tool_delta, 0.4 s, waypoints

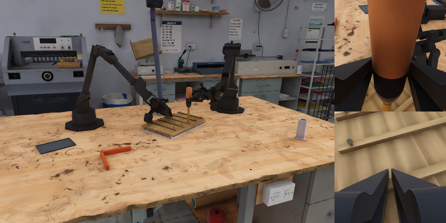R 23 427 1316, 62 67 42, 56 0 -83, 3. L 116 310 1240, -93 34 -15, -16 0 99, 30. Camera 1230, 0 29 96, 100 -1 0

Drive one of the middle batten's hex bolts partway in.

R500500500501500500500 L497499501501500500490
